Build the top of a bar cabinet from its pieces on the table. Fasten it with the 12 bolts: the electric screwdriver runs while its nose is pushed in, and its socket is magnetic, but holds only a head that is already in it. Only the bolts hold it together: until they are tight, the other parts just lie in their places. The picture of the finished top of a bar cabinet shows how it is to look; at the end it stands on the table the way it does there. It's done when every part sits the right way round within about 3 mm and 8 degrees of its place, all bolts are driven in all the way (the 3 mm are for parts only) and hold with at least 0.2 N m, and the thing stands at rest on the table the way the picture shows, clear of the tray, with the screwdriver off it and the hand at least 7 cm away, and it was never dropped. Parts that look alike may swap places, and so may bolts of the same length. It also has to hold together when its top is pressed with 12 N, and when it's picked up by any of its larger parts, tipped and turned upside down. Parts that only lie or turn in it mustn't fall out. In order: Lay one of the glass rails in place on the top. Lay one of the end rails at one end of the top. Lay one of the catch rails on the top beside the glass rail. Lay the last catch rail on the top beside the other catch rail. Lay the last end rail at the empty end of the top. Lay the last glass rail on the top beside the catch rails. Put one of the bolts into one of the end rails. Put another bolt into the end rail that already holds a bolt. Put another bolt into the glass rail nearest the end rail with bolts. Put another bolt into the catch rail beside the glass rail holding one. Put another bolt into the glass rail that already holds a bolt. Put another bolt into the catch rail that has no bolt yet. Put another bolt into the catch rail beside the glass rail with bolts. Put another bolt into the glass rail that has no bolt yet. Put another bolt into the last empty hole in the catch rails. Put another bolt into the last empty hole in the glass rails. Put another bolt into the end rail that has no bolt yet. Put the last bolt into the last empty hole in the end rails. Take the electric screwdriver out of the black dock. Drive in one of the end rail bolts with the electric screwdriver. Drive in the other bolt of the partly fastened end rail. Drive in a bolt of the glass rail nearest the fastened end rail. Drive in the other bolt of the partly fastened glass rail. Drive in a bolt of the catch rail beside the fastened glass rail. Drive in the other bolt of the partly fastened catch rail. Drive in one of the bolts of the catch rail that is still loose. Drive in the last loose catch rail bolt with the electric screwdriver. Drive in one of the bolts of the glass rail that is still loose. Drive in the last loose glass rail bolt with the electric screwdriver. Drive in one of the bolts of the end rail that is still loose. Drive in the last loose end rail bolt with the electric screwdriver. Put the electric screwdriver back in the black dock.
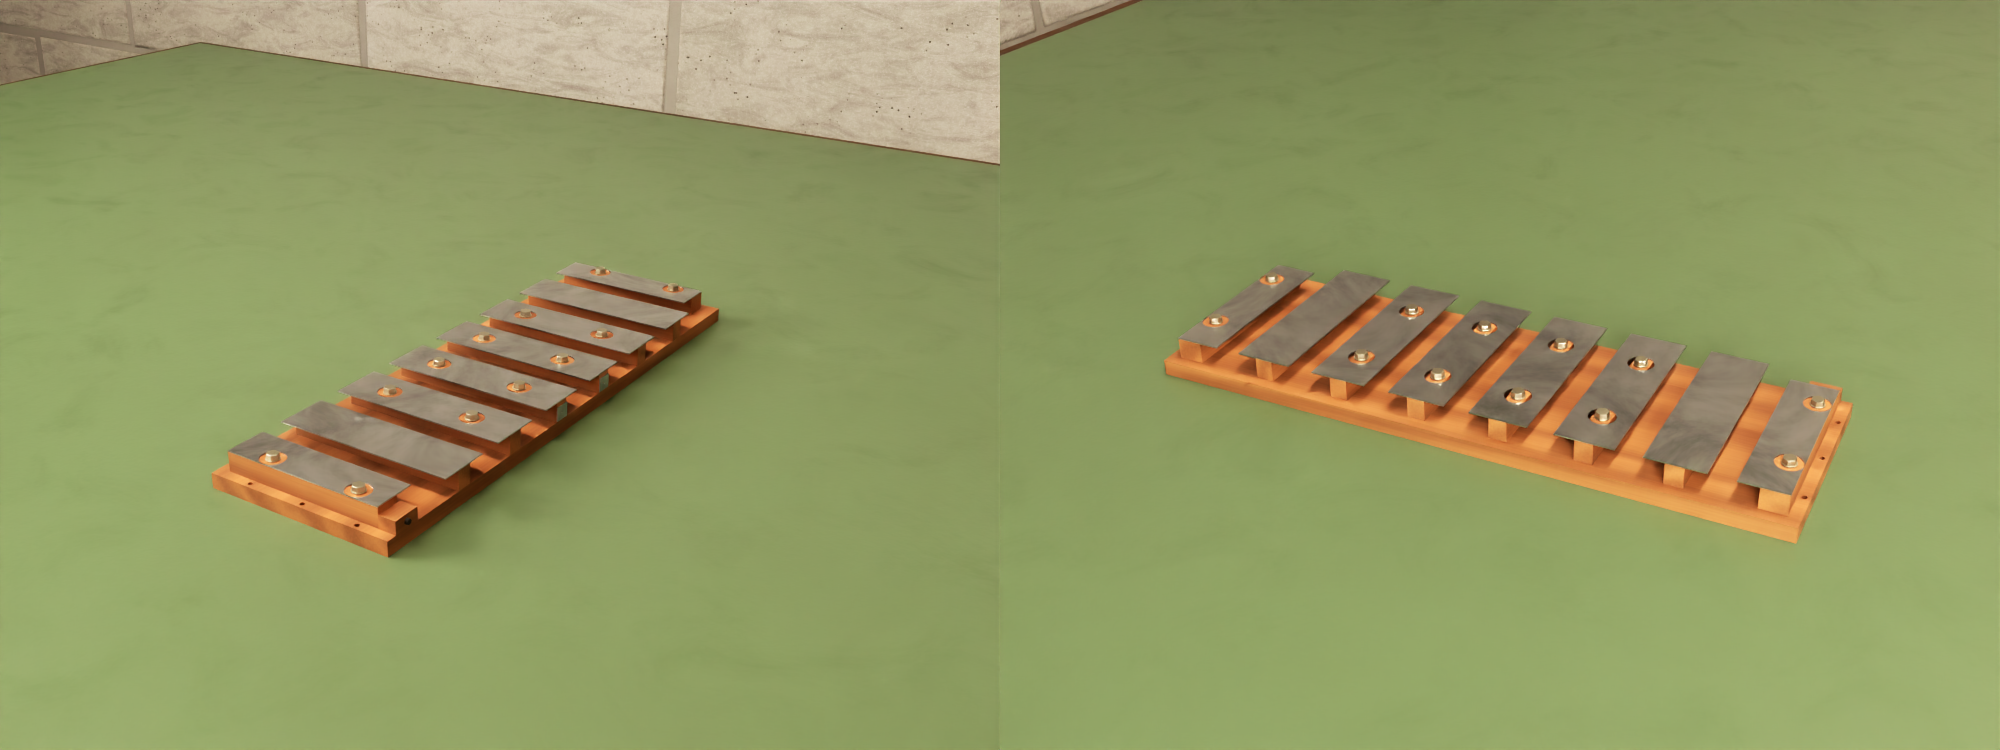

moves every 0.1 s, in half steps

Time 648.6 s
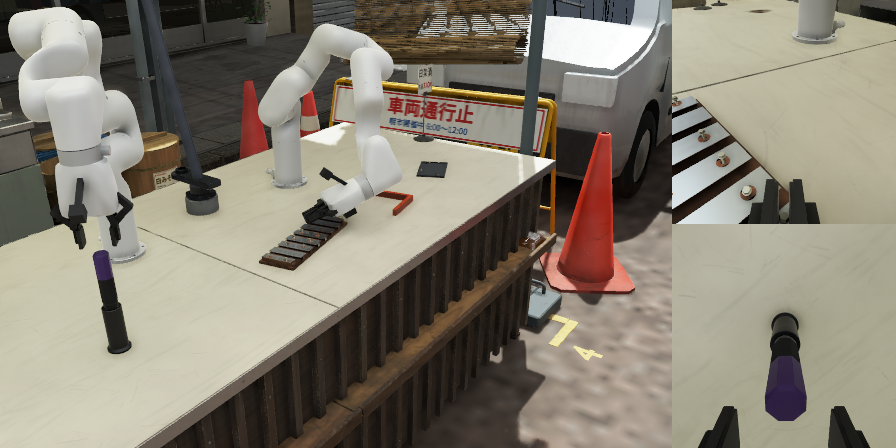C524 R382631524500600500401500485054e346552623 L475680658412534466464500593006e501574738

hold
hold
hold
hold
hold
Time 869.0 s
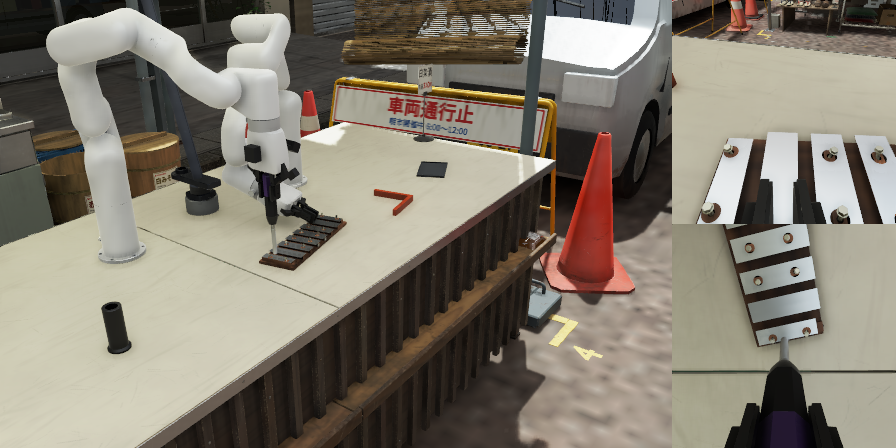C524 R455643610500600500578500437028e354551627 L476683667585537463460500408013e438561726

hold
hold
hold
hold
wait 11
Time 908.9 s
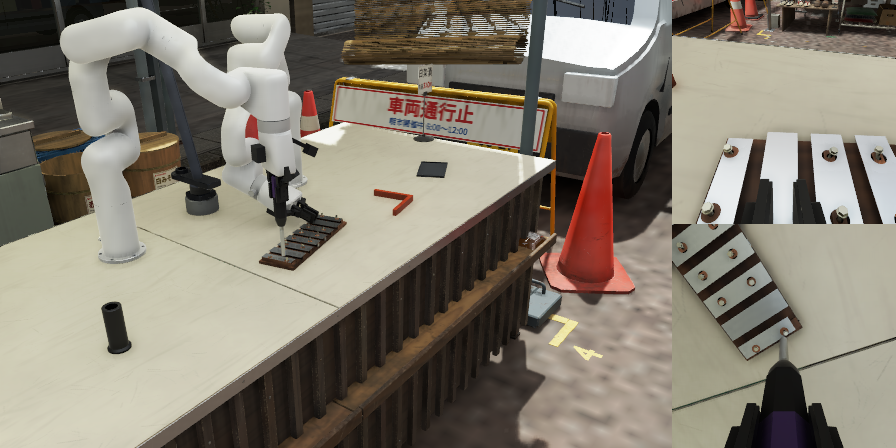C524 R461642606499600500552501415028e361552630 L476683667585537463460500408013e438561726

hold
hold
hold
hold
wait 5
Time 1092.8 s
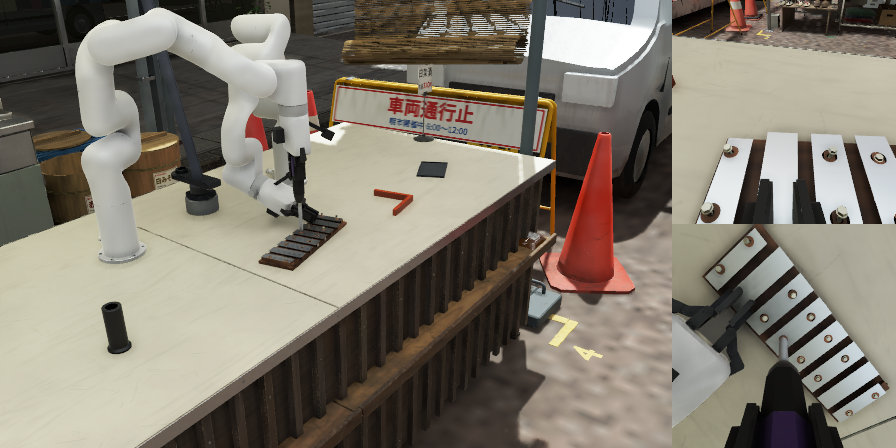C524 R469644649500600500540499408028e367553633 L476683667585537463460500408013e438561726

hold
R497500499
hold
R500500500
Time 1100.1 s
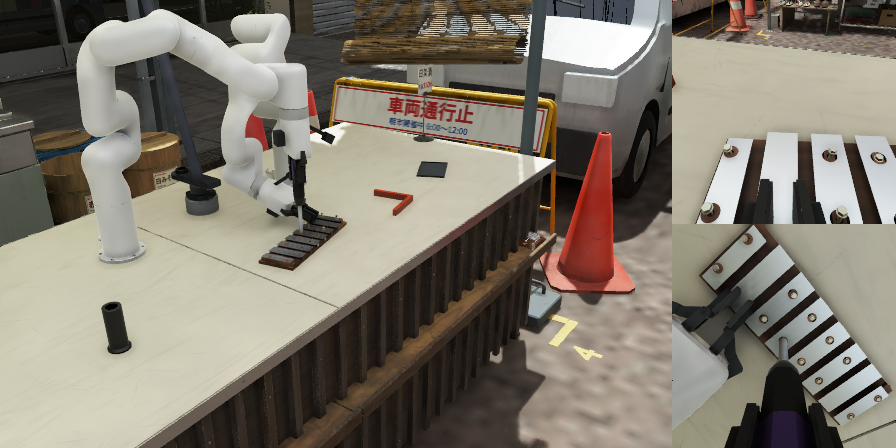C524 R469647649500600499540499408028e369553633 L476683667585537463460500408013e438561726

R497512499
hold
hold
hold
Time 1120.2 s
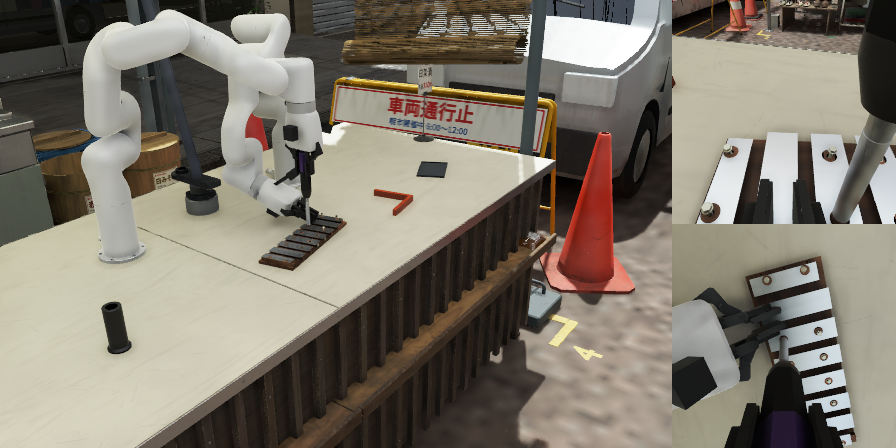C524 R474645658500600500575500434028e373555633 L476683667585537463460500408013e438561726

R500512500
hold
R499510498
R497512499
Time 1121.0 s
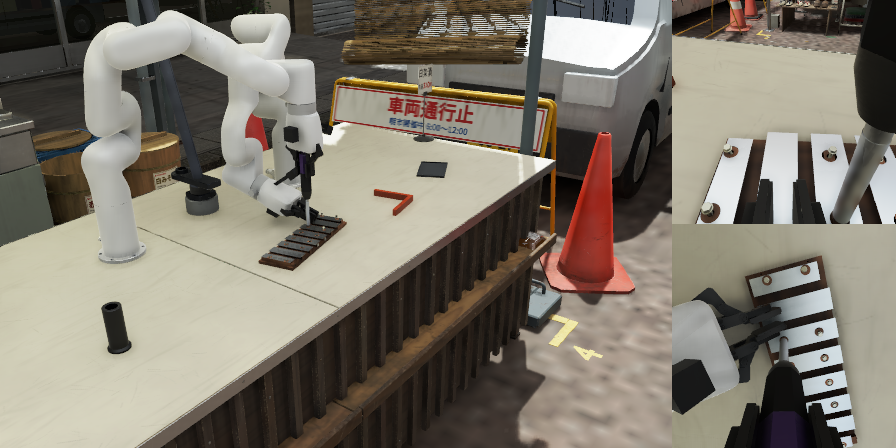C524 R474646658500600500575500434028e374555633 L476683667585537463460500408013e438561726

R499512498
hold
R499512498
R500514500
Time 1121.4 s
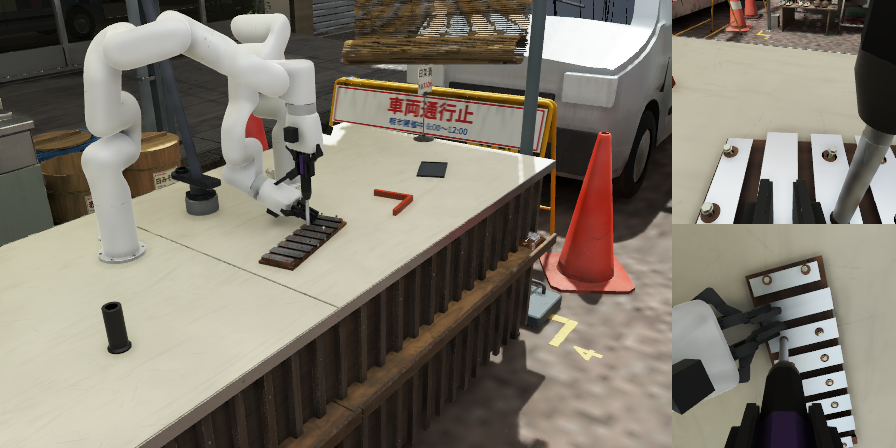C524 R474646658500600500575500434028e374555633 L476683667585537463460500408013e438561726

hold
hold
R497512499
hold
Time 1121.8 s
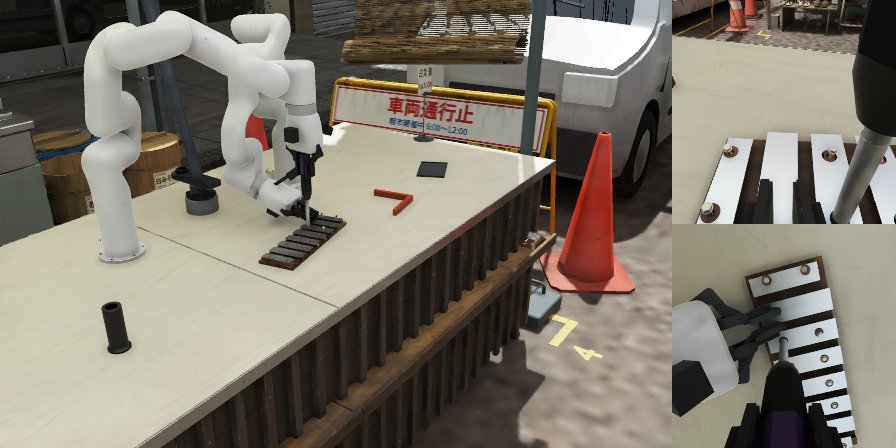C524 R474646658500600500575500434028e374555633 L476683667585537463460500408013e438561726

hold
R499514498
hold
hold
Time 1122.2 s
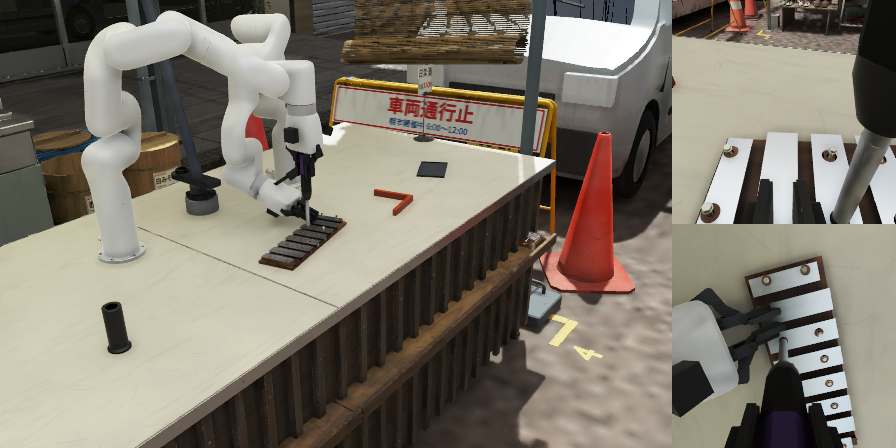C524 R474646658500600500576500434028e374555633 L476683667585537463460500408013e438561726

hold
R497514499
hold
hold
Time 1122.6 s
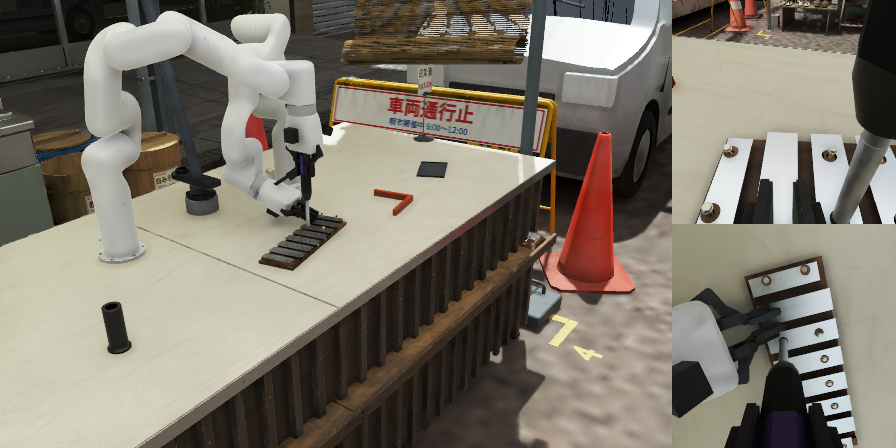C524 R474646658500600500575500434028e374555633 L476683667585537463460500408013e438561726

R497514499
hold
hold
R499514498
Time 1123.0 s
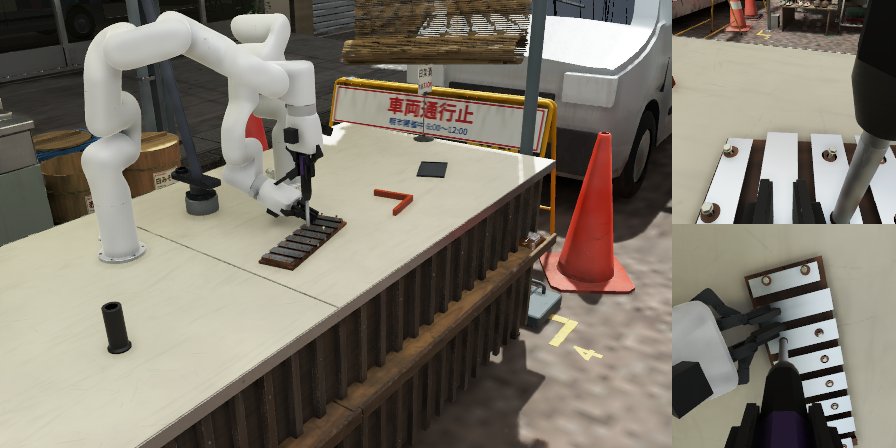C524 R474647658500600500575500434028e374555633 L476683667585537463460500408013e438561726

hold
R497514499
R497514499
hold
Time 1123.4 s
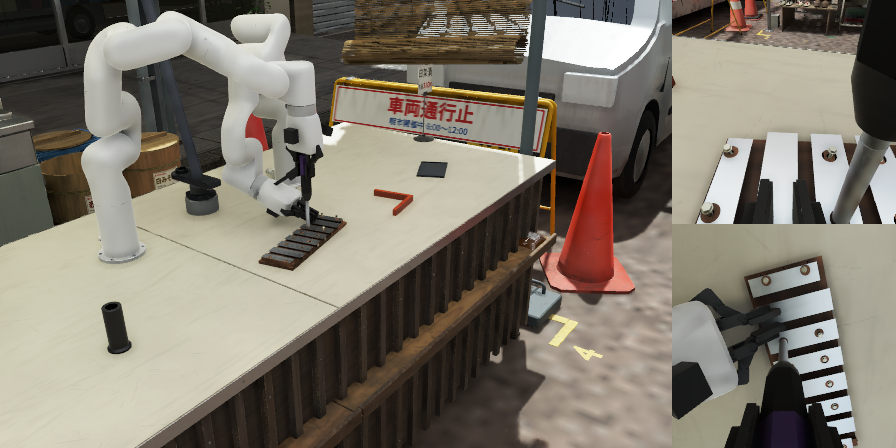C524 R474647658500600500575500434028e374555633 L476683667585537463460500408013e438561726

hold
R497514499
hold
R497514499
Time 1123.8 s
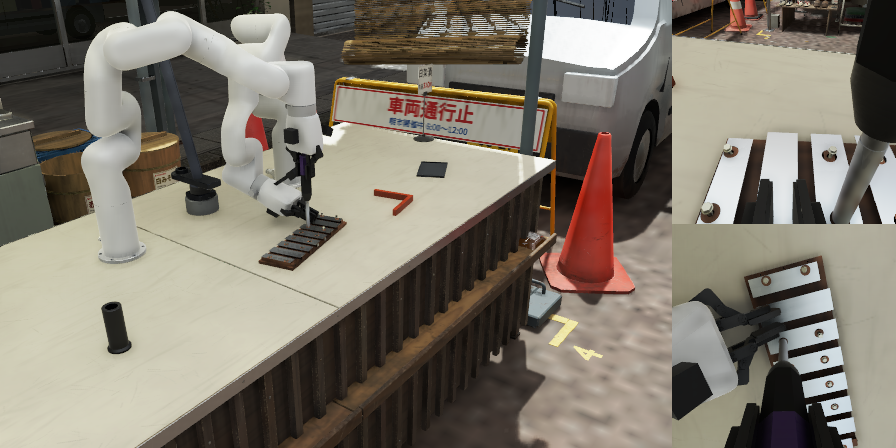C524 R474647658500600500575500434028e374555633 L476683667585537463460500408013e438561726

hold
hold
R497514499
hold
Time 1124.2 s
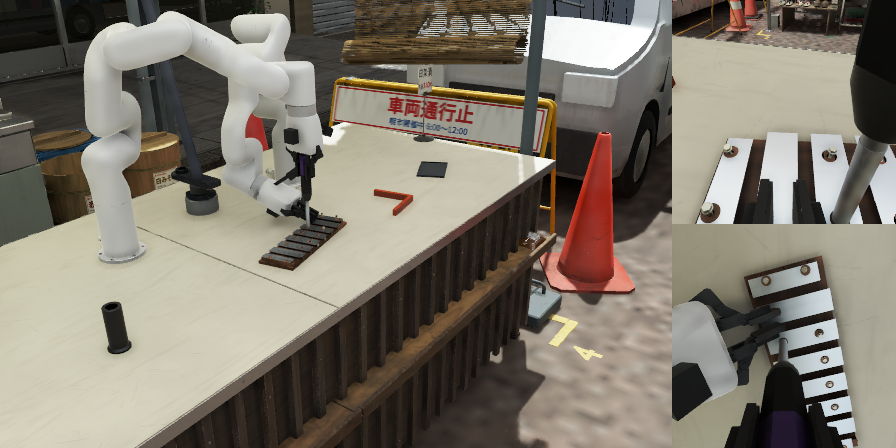C524 R474647658500600500575500434028e374555633 L476683667585537463460500408013e438561726

R497514499
hold
R499516498
hold
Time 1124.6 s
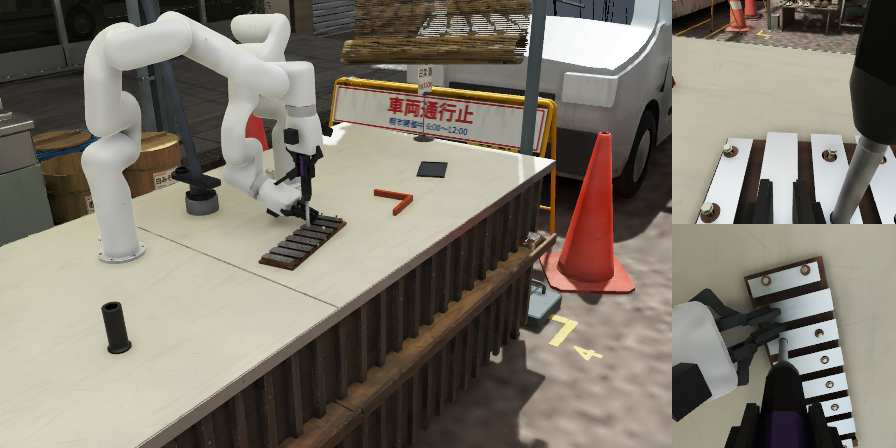C524 R474647658500600500576500434028e375555633 L476683667585537463460500408013e438561726

R497514499
hold
hold
R497514499
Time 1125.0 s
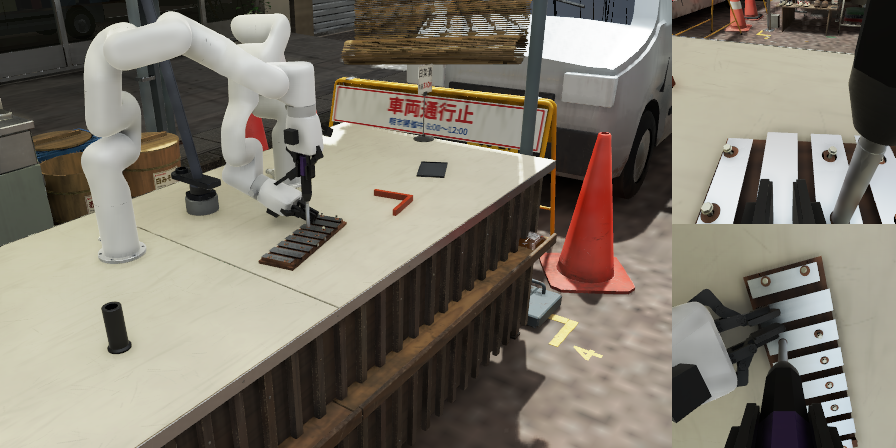C524 R474647658501600500575499434028e374555633 L476683667585537463460500408013e438561726

hold
hold
R497514499
hold
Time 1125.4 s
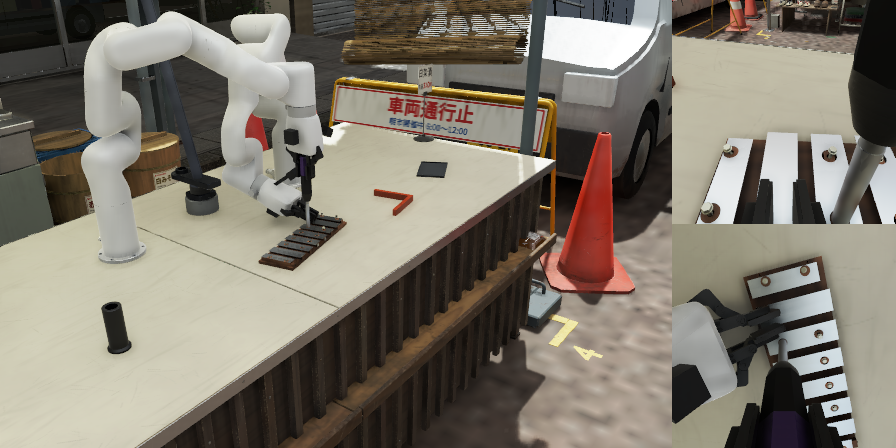C524 R474647658501600500575499434028e374555633 L476683667585537463460500408013e438561726

hold
R497514499
hold
R497516499
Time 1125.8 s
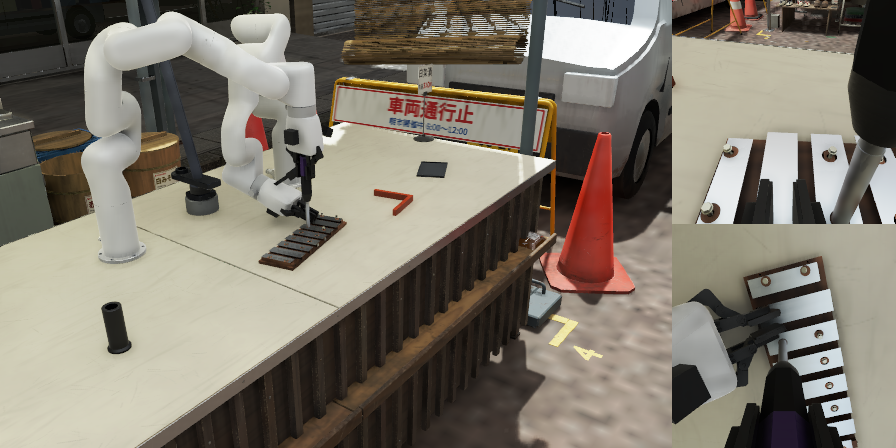C524 R474647658501600500576499435028e375555633 L476683667585537463460500408013e438561726

hold
hold
R496514498
hold
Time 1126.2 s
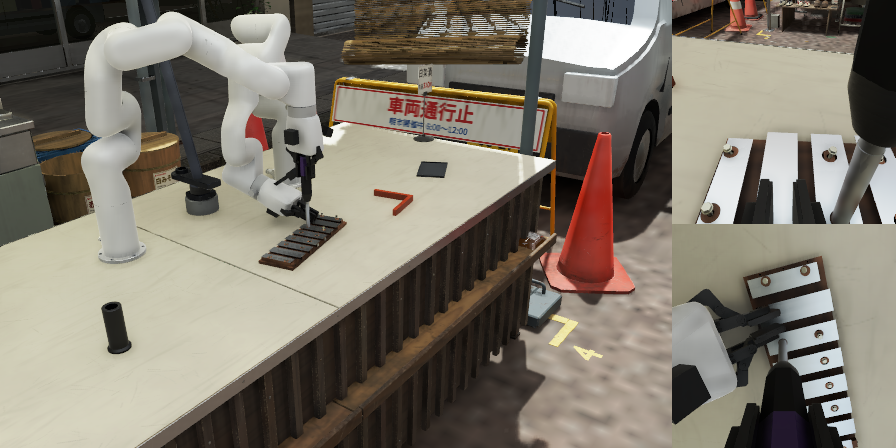C524 R474647658501600500576499435028e375555633 L476683667585537463460500408013e438561726

hold
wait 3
R497516499
hold
hold
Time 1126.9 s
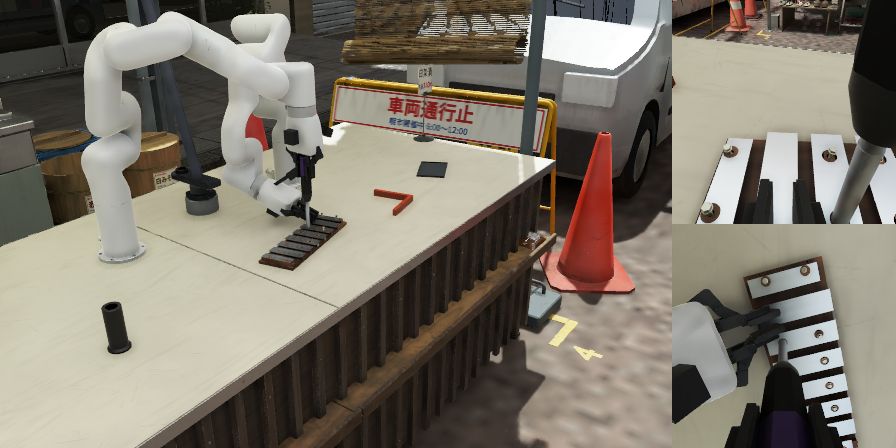C524 R474647658501600500575499434028e375555633 L476683667585537463460500408013e438561726

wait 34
R497514499
R497506499
R497494499
R497478499
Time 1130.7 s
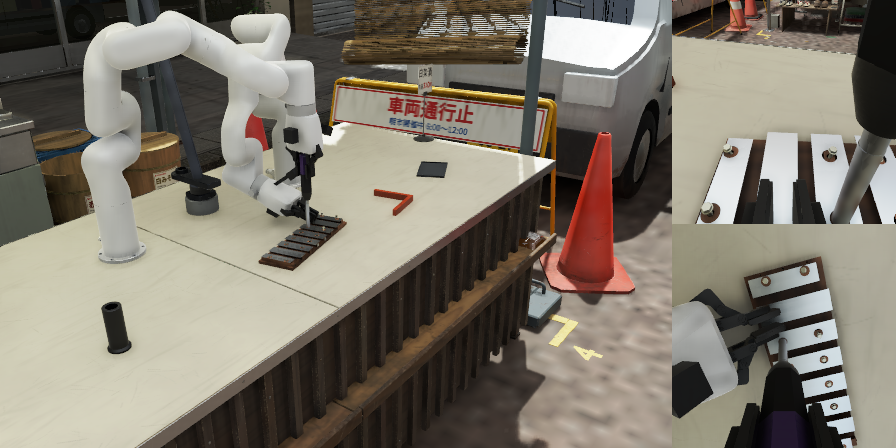C524 R474646658501600500575499434028e374555633 L476683667585537463460500408013e438561726

R500468500
R508462497500502500500
R518478488500508500500
R532494476501514502500
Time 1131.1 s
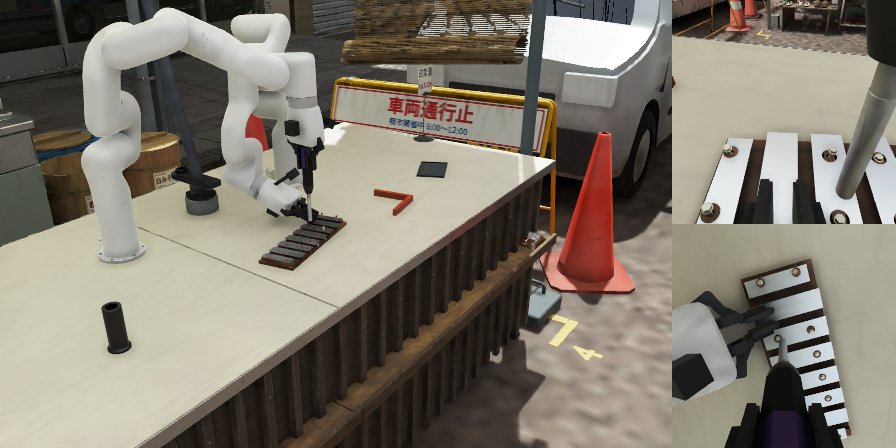C524 R476641656501600500573499431028e373555633 L476683667585537463460500408013e438561726

R544500469501520502500
R539504476500516500500
R526508485500510500500
hold
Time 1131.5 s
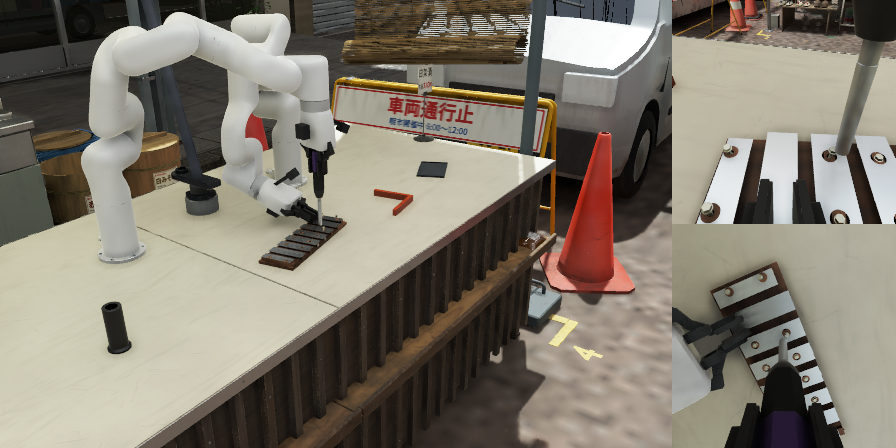C524 R483643652500600500565500424028e380558631 L476683667585537463460500408013e438561726

R503498498499502498500
hold
hold
hold
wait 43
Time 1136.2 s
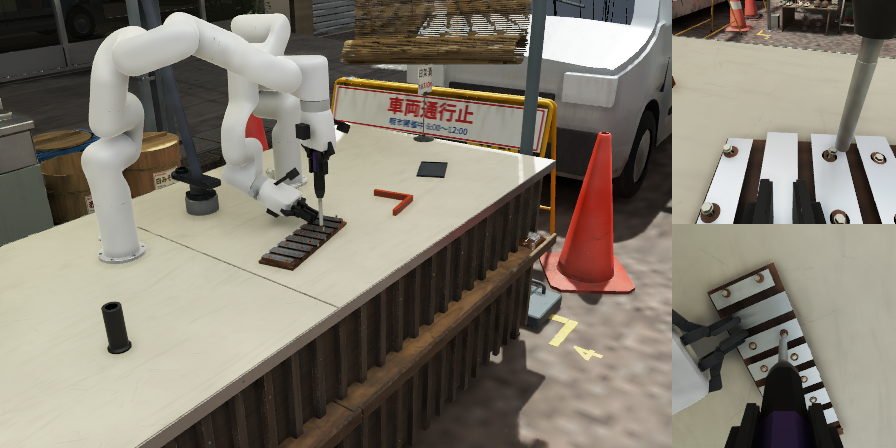C524 R483642652501600500565499424028e380558631 L476683667585537463460500408013e438561726

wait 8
R504502502
R510506508
R510508508
hold
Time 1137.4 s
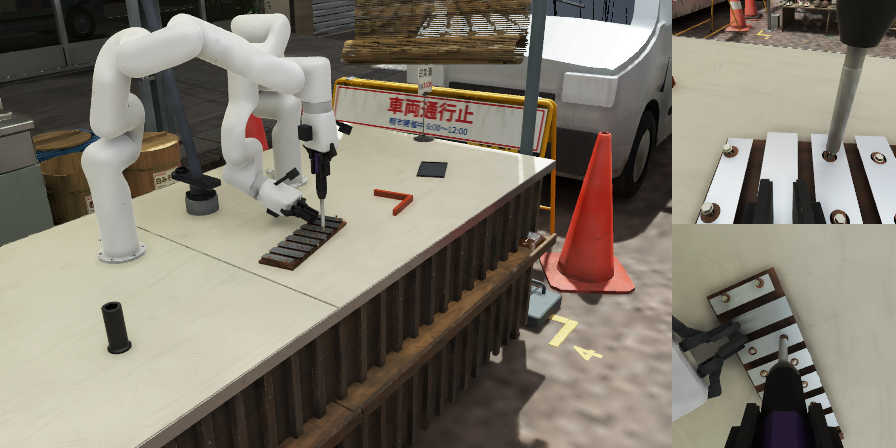C524 R485644653500600500565499424028e382559631 L476683667585537463460500408013e438561726

R502500499
R501502497
R499502496
R499502496
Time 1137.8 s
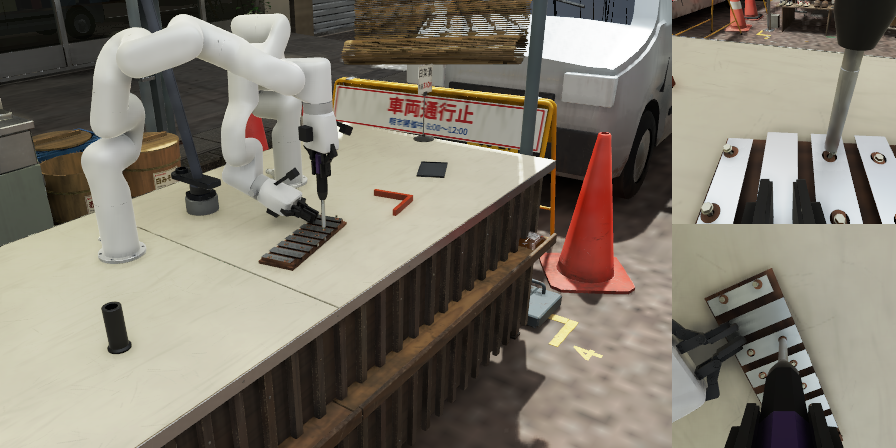C524 R485644652501600500565499424028e382559631 L476683667585537463460500408013e438561726

R498500497
R497502495
R499500498
R501498502
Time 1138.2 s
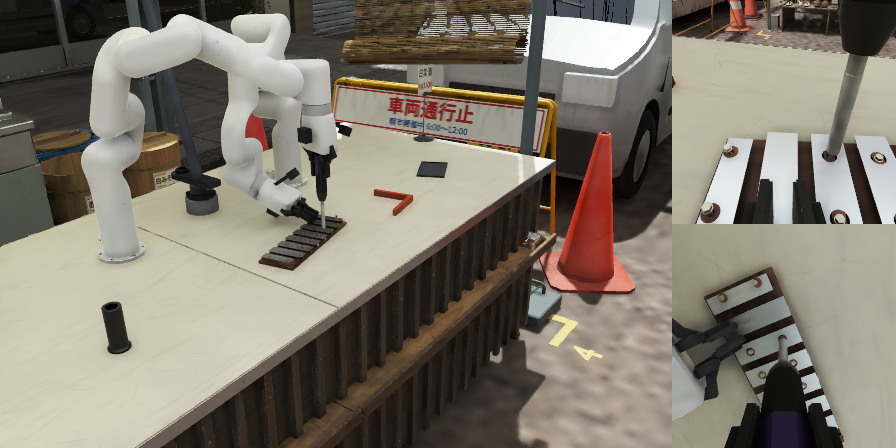C524 R485645652501600501565500424028e382558631 L476683667585537463460500408013e438561726

R501496504498500501500
R502496506
R502498503
R501500502
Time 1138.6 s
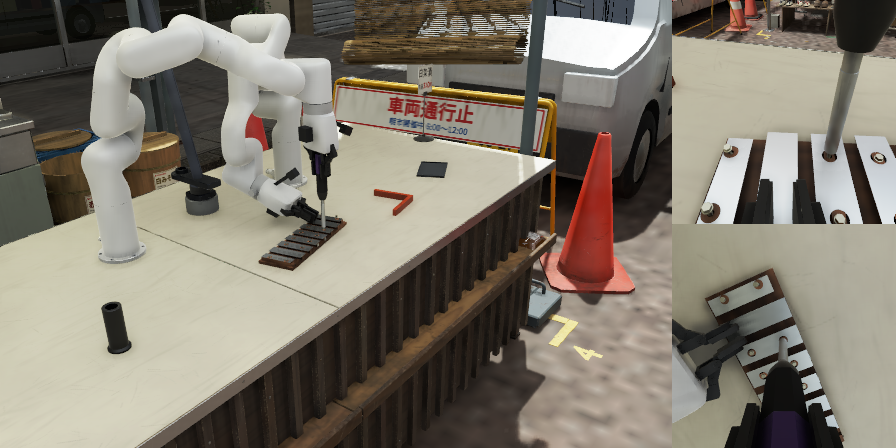C524 R485644653501600500565500424028e383559631 L476683667585537463460500408013e438561726

hold
R499502498
hold
hold
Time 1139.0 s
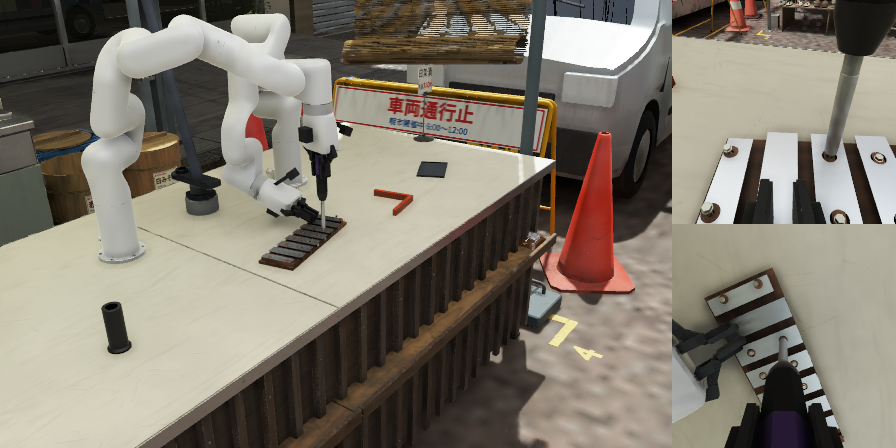C524 R485645652501600500565500424028e383559631 L476683667585537463460500408013e438561726

hold
hold
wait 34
R500502500
R500506500
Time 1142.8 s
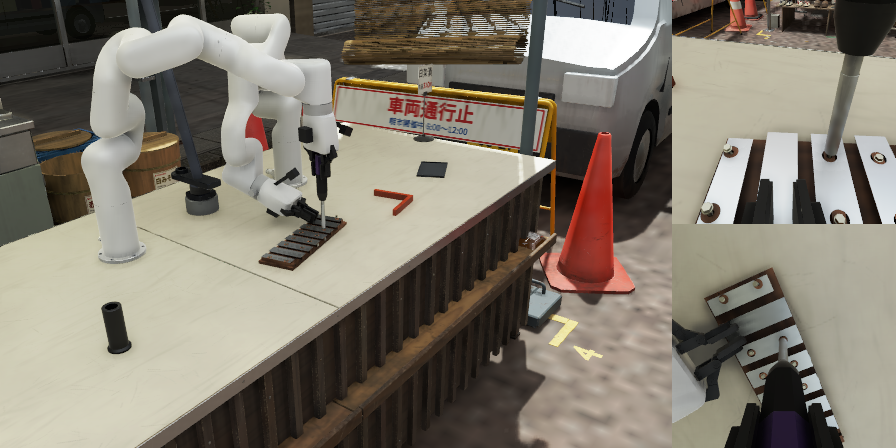C524 R485645652501600500565500424028e383559631 L476683667585537463460500408013e438561726

R500510500
R500512500
R500512500
R500512500
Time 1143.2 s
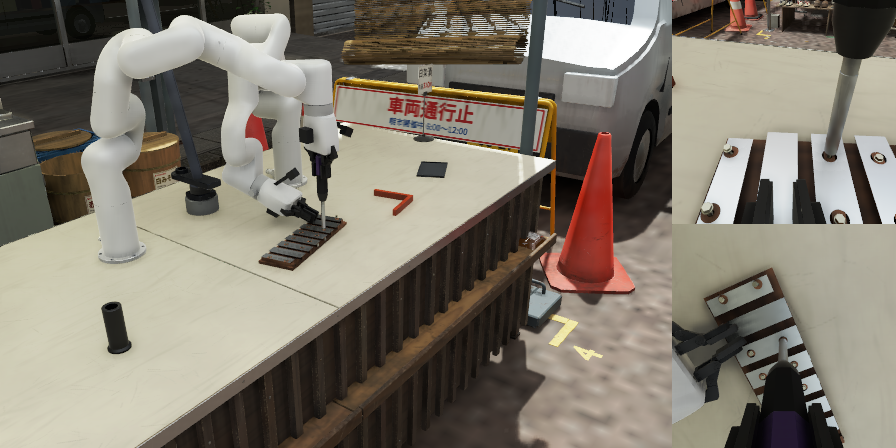C524 R485645653500600500565500424028e383559631 L476683667585537463460500408013e438561726

R497514499
hold
R497514499
hold
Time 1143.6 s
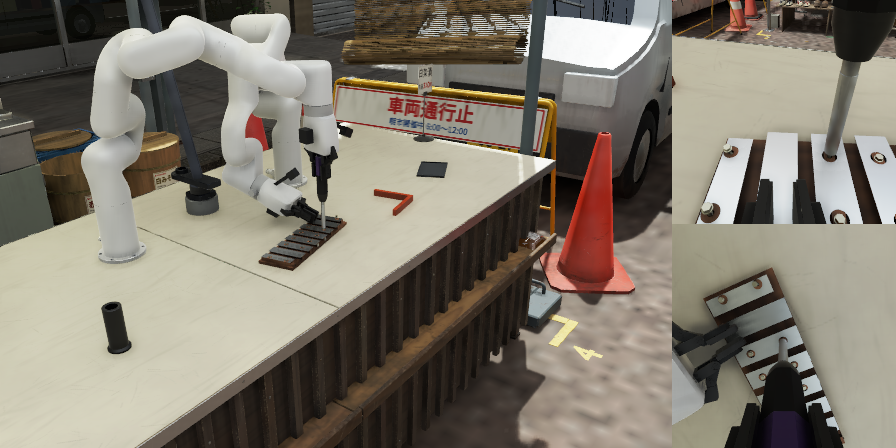C524 R485646653500600500565500424028e383559631 L476683667585537463460500408013e438561726

hold
R500514500
hold
R497514499
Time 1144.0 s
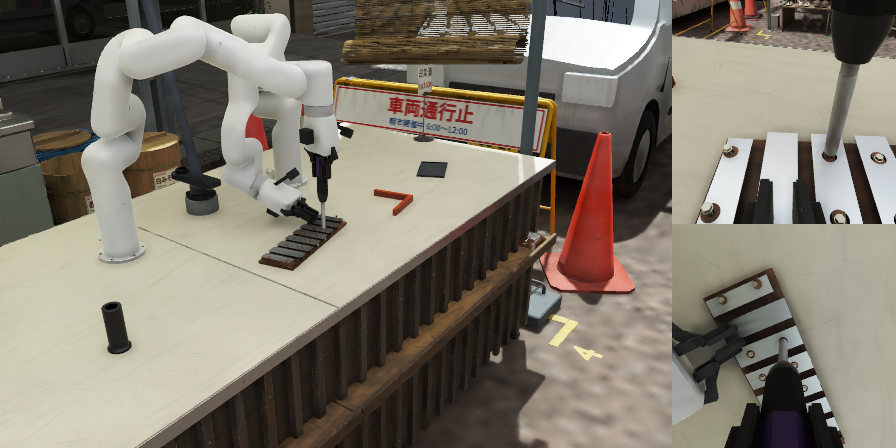C524 R485646653500600500565500424028e384559631 L476683667585537463460500408013e438561726

R497514499
hold
hold
hold
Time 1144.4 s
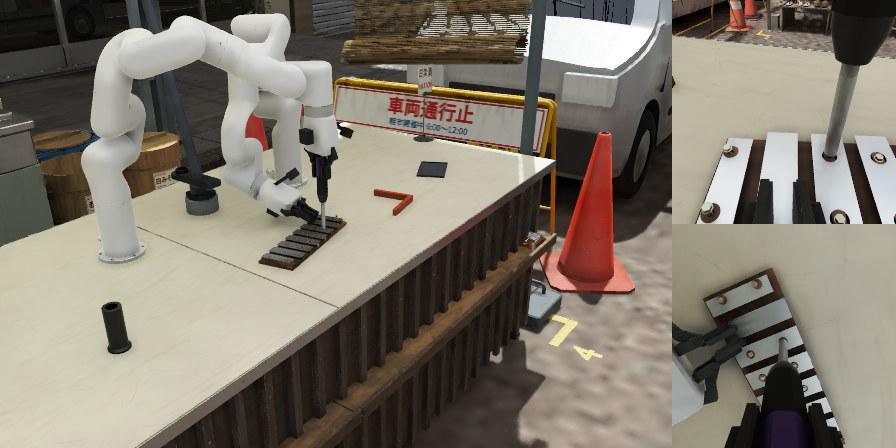C524 R485646653500600500565500424028e383559631 L476683667585537463460500408013e438561726

R497514499
hold
R499514498
hold
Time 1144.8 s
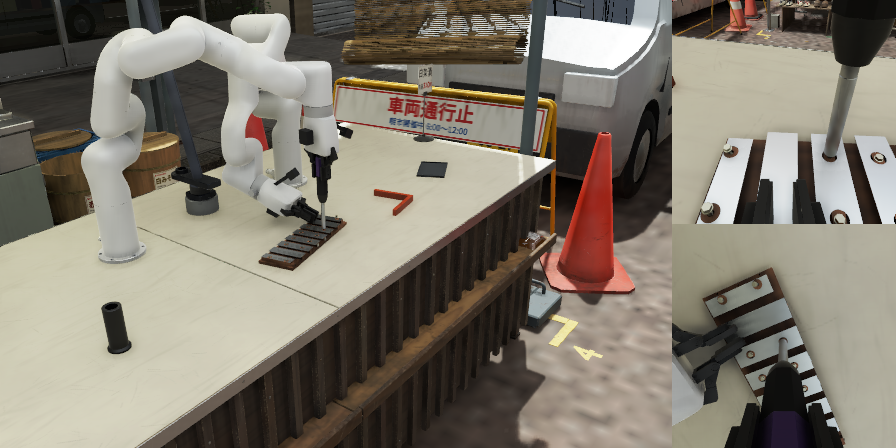C524 R485646653500600500565500424028e383559631 L476683667585537463460500408013e438561726

R499516498
hold
hold
R497514499
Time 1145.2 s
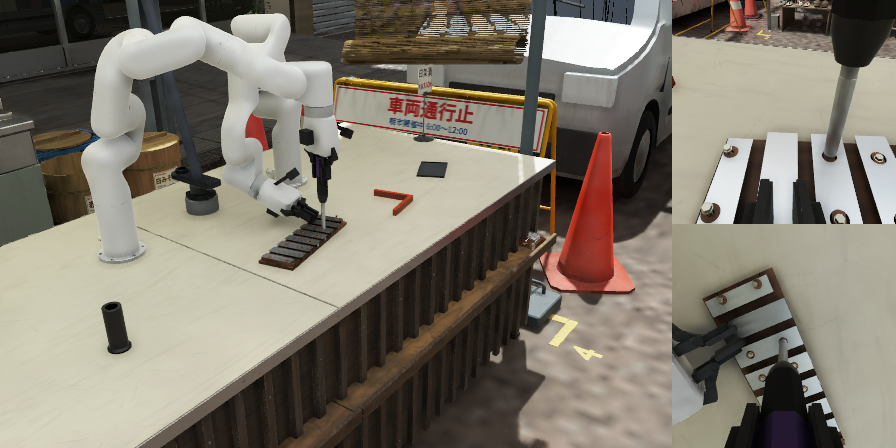C524 R485646653500600500565500424028e384559631 L476683667585537463460500408013e438561726

hold
hold
hold
R498514501
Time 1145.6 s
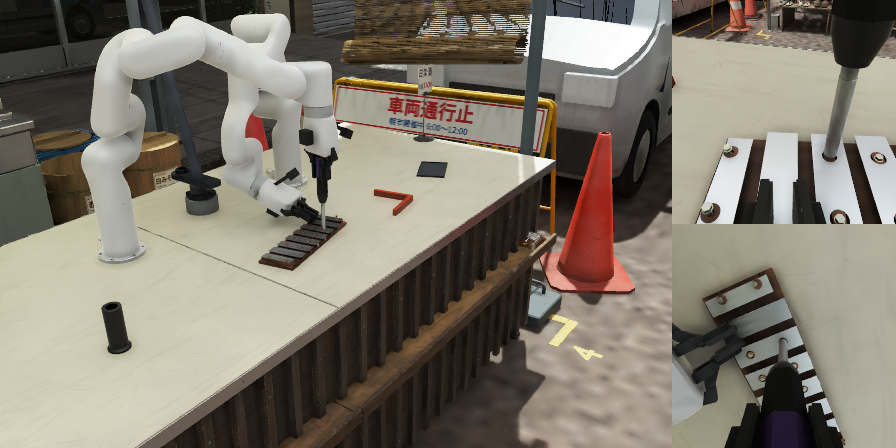C524 R485647653500600500565500424028e383559631 L476683667585537463460500408013e438561726

R498516501
hold
R499514498
hold
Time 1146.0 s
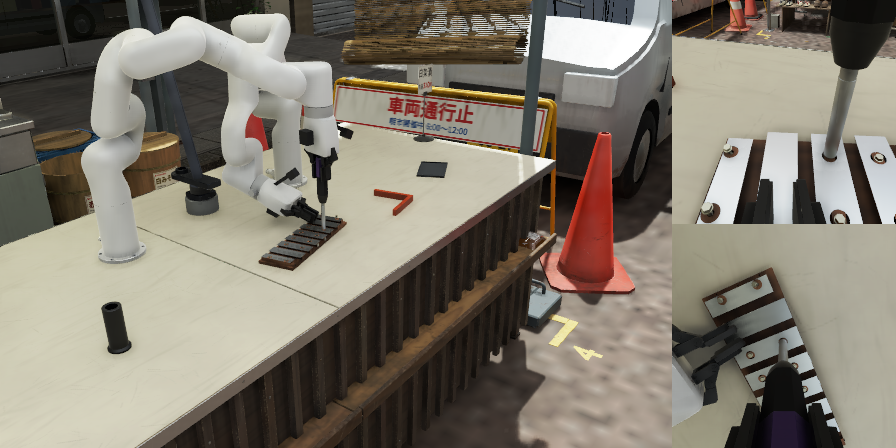C524 R485647653500600500565500424028e384559631 L476683667585537463460500408013e438561726

hold
R497516499
hold
hold
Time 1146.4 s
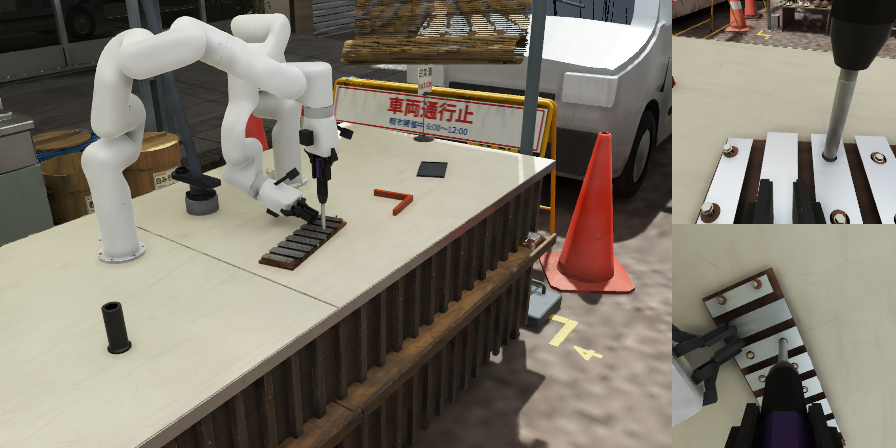C524 R485647653500600500565500424028e384559631 L476683667585537463460500408013e438561726

hold
hold
hold
hold
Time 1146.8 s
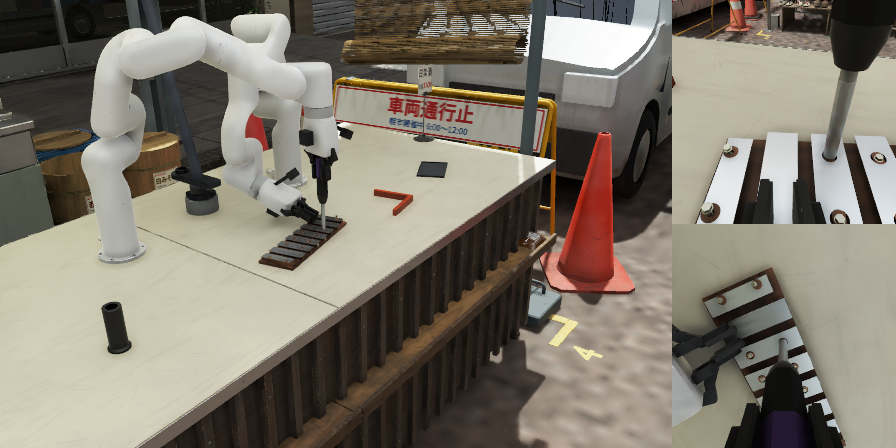C524 R485647653500600500565500424028e383559631 L476683667585537463460500408013e438561726

hold
hold
hold
hold
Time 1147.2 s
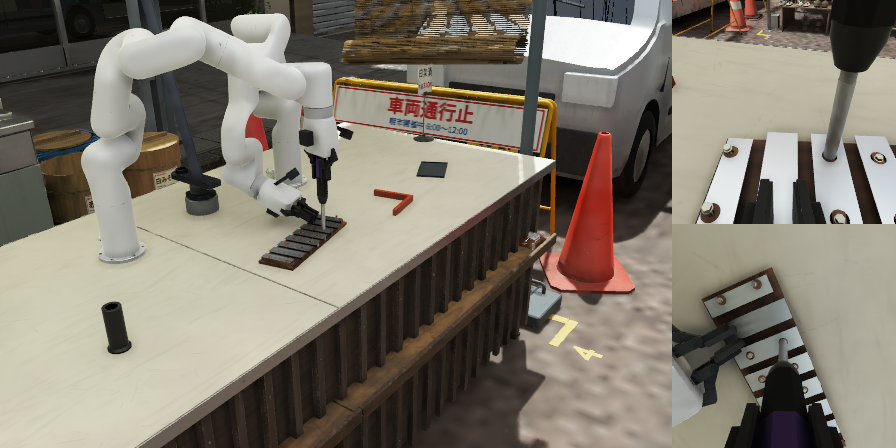C524 R485647653500600500565500424028e383559631 L476683667585537463460500408013e438561726

hold
R500514500
hold
hold
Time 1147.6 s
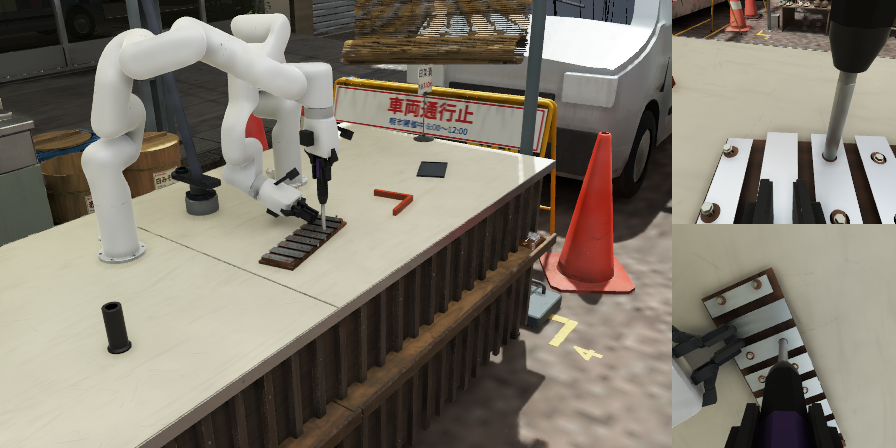C524 R485647653500600500565500424028e384559631 L476683667585537463460500408013e438561726

R497514499
hold
hold
hold
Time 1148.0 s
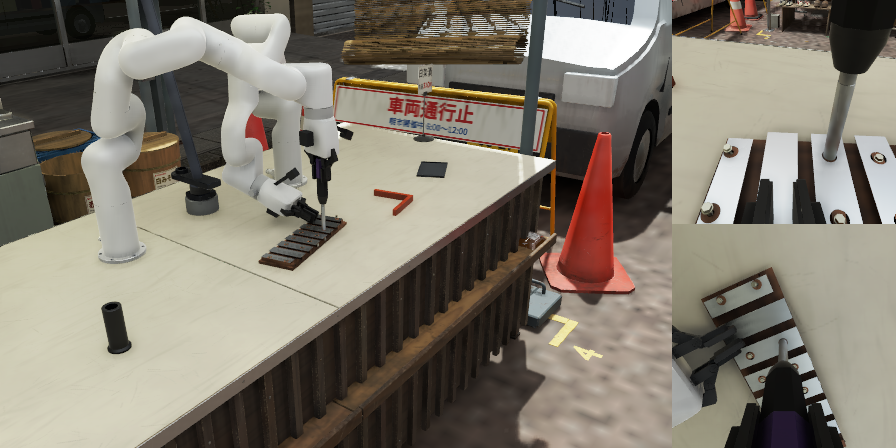C524 R485647653500600500565500424028e384559631 L476683667585537463460500408013e438561726

R499514498
hold
hold
R497514499
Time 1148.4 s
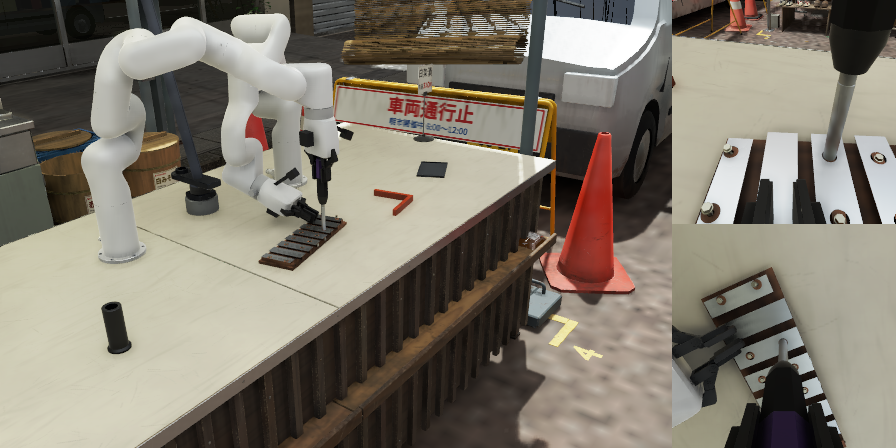C524 R485647653500600500565500424028e384559631 L476683667585537463460500408013e438561726

hold
hold
R499516498
hold
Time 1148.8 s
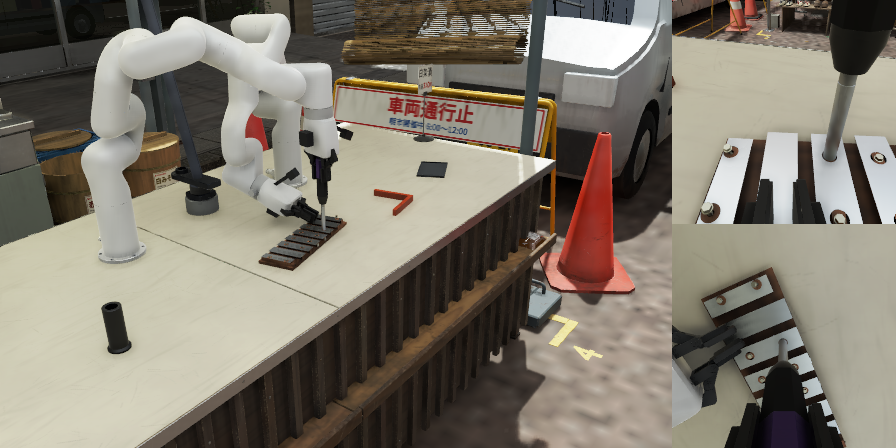C524 R485647653500600500565500424028e384559631 L476683667585537463460500408013e438561726

hold
R497514499
hold
hold
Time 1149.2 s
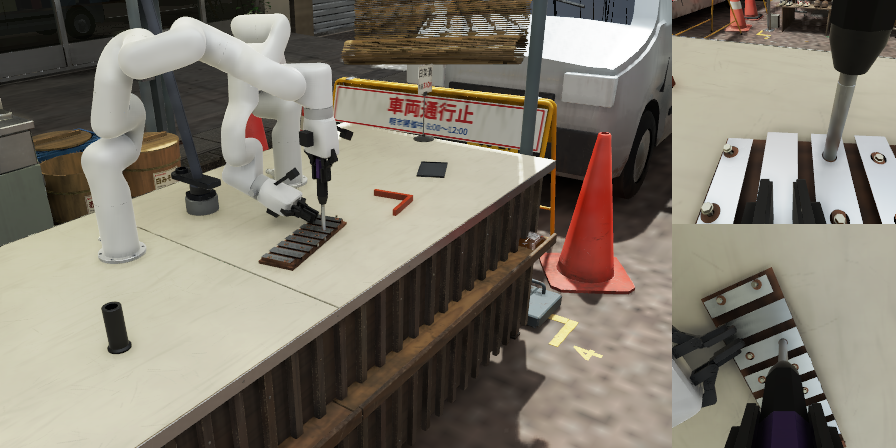C524 R485647653500600500565500424028e384559631 L476683667585537463460500408013e438561726

hold
hold
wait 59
R497510499
R497498499
